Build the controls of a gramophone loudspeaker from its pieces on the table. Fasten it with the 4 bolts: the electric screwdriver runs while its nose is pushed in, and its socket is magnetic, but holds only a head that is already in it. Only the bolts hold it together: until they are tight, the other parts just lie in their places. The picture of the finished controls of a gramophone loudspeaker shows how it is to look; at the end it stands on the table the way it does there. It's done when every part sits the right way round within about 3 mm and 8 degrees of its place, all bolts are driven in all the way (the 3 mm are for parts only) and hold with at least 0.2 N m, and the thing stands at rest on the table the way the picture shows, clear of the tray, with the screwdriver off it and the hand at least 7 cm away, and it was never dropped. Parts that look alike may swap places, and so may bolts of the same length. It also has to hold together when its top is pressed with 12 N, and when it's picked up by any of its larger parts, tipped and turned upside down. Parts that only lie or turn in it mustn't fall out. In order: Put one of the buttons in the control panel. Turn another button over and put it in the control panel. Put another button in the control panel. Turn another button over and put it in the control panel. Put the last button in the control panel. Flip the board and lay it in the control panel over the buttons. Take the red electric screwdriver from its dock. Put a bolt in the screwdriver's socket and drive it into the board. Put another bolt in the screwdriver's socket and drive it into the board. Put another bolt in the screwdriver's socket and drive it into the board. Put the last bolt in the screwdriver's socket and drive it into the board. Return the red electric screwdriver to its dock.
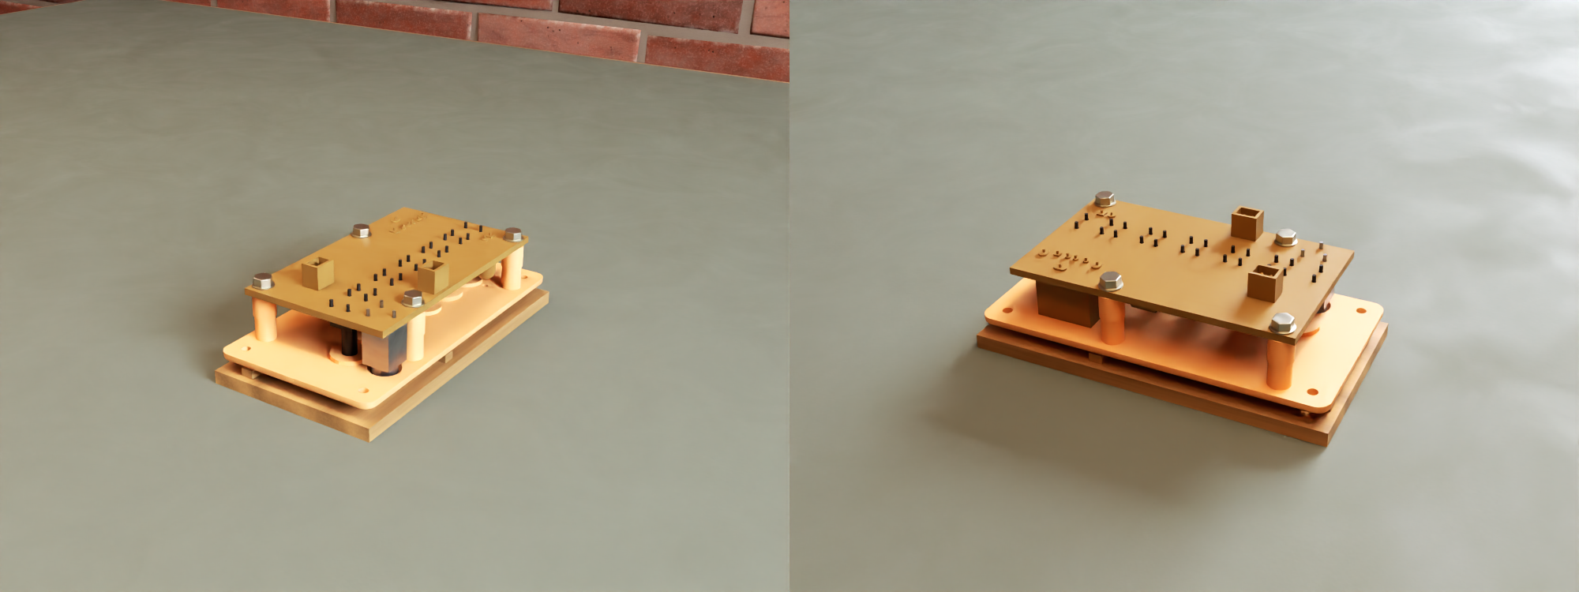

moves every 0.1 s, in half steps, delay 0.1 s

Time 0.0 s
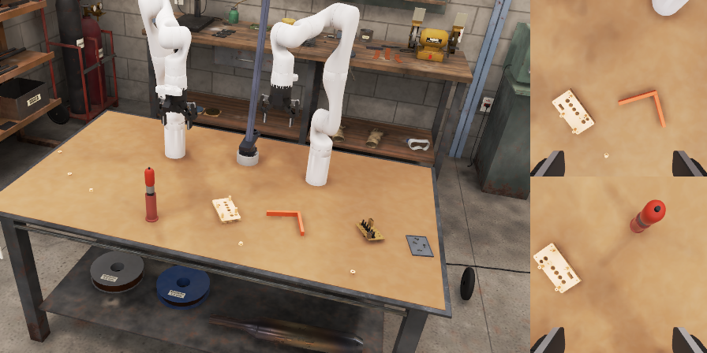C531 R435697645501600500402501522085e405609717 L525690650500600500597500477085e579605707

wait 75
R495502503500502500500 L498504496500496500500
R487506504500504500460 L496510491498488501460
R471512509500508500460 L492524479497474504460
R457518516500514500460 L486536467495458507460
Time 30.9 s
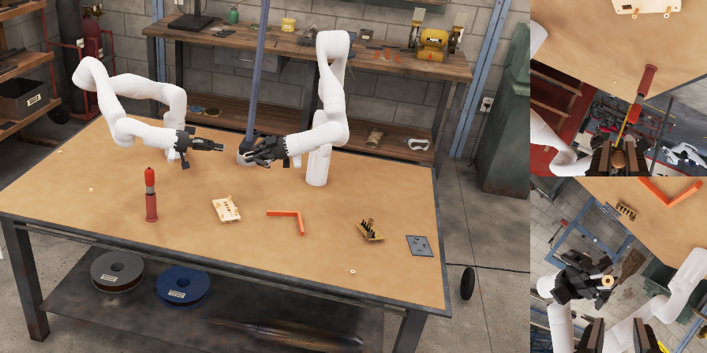C531 R477703626598514512482559579026e353665674 L501709622412543521499543410011e566617659

R529490537517502481500 L488474548563490503500
R525494530514500487500 L485478547563492503500
R521498516507500492500 L486480540552494502500
R514498506 L487484528538496501500
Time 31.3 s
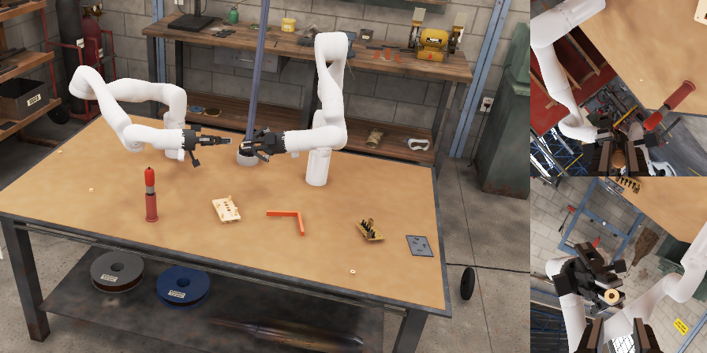C531 R483701634599500512490551585026e349673673 L498703632410530531505578438011e565618657

R507500501 L487490515522498500500
L490498507512498501500
hold
hold
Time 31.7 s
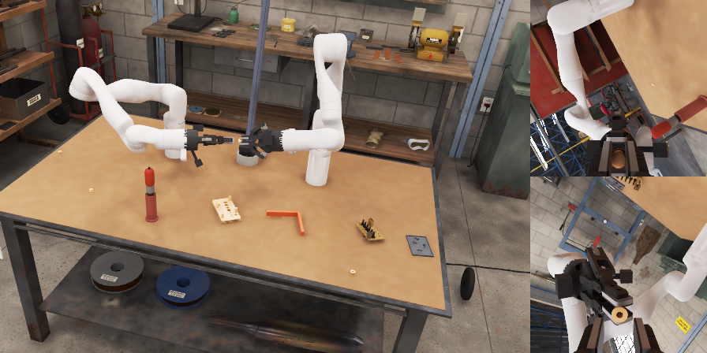C531 R484701634599500511490551586026e349674672 L496702635409525533506587450011e564619656

hold
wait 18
R503502501
R510502502
R518504505
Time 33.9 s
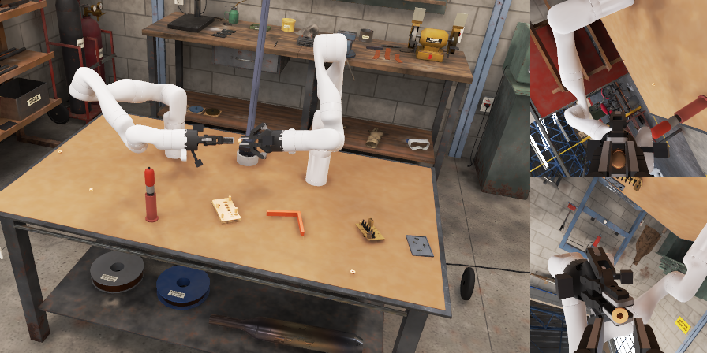C531 R485701634599500511490551586026e349674672 L496702635409525533506587450011e564619656

R522504505
R520504504
R514500502
hold
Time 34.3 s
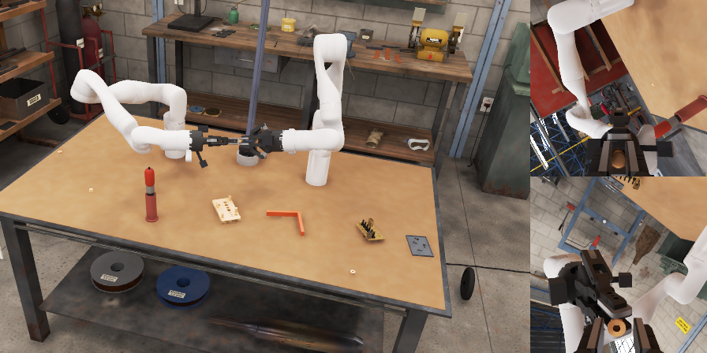C531 R489702635599500512490551586026e351675670 L496702635409525533506587450011e564619656

hold
R500500500500500500482
hold
hold
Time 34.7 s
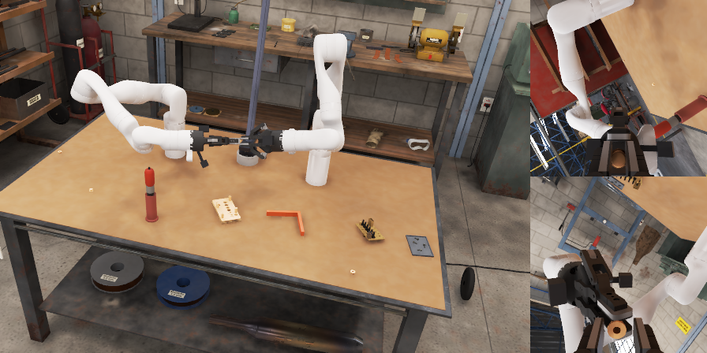C531 R489702635599500512490551586025e351675670 L496702635409525533506587450011e564619656

hold
hold
hold
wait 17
L500498500500500500514
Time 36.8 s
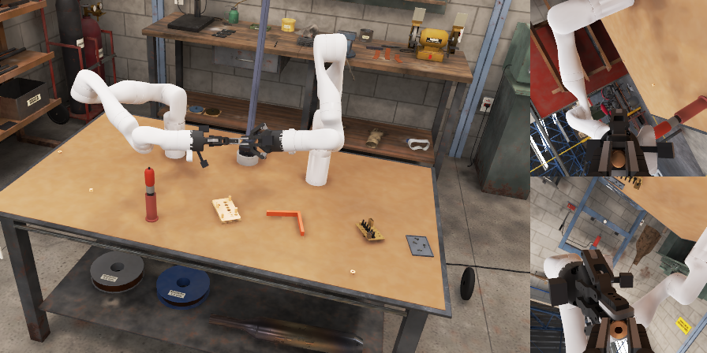C531 R489702635599499511491551586015e351676670 L496702635409525533506587450011e564619656

L500498500500500500512
hold
hold
R496500497 L503502501
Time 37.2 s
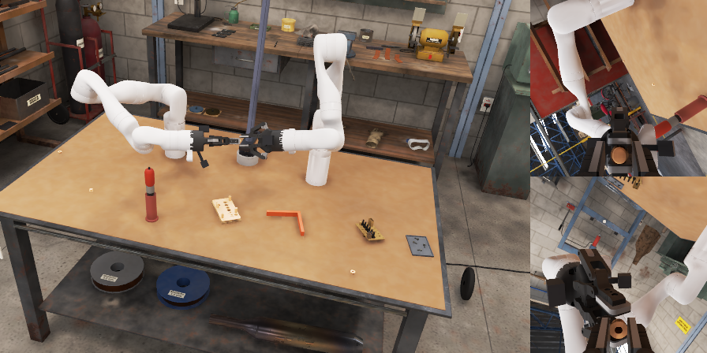C531 R489702635599500512490551586015e351676670 L496701635409525533506587450024e564619656

R493502499499500503500 L508504498
R489510501497500508500 L519506493498500496500
R488522503494500516500 L533508486495502494500
R487540511492500528500e522426523 L550514474490502489504
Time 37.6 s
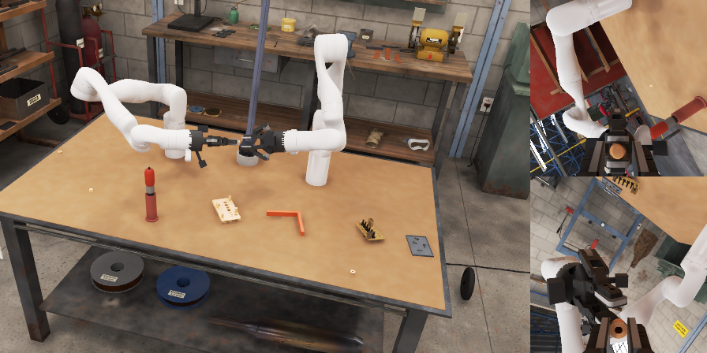C531 R488703635599504512488552585015e351674671 L499702634410527533507586449023e564619656

R488554517487498542500 L564524463488502484500
R491568522482496551500 L571530450484504481500
R491580522481496558500 L576536441482504477500
R491586522481494562500 L579540438482504476500
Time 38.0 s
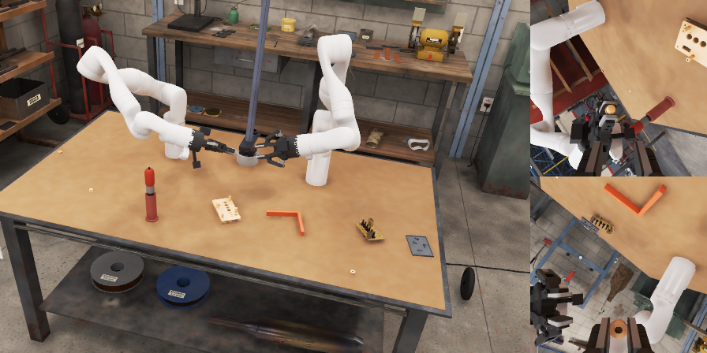C531 R486716639593535511471554579015e358655676 L513708625414540531515579441027e567619655

R491588522481492567500 L580542439481506474500
R492588520483492566500 L576544441483506473500
R492582515483492561500 L573544445483506475500
R491576513484490559500 L570542446482506477500
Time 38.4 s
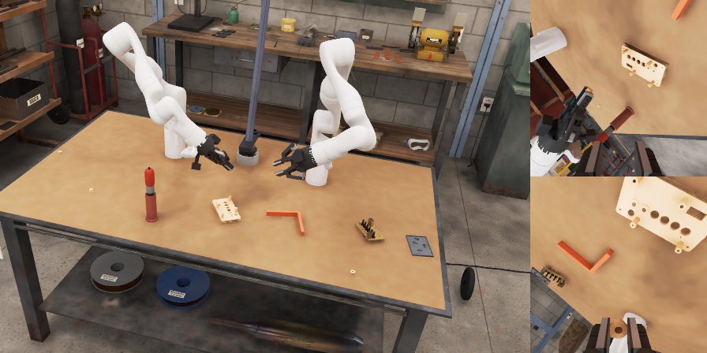C531 R484736643567573509443543570015e382633681 L529716613424559528527567430027e569621651

R493568512485490556500 L564540449484506477500
R494564514488492554500 L561540451485506478500
R494566514489492552500 L562540450485506478500
R495572513489490552500 L571542446484506477500
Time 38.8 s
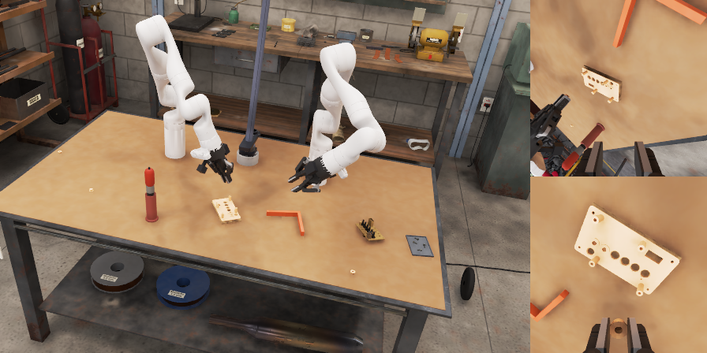C531 R482751646534594505426523563015e410624684 L543725602436573524532554422027e570624646

R498568510490492545500 L574546442483508473500e490520474
R500558509493494537500 L574550442484508472500
R497544508494496525500 L570552442484510472500
R499530507498496514500 L574554438484510472500
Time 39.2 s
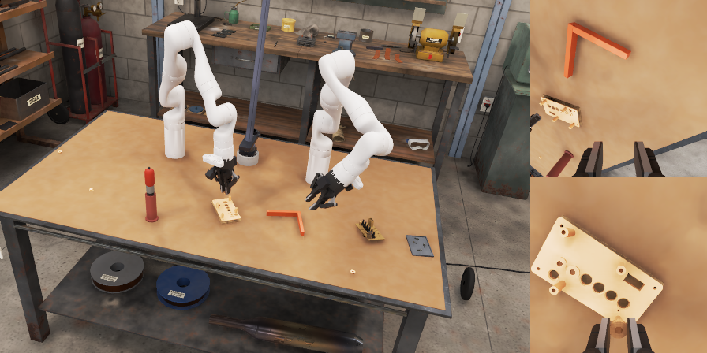C531 R481764648505600500418504557015e435627683 L559735590452586518536538415027e569629640

R500518504 L573554436484510472500
L573554438484510472500
L573552440486510471500
L575552444486510471500
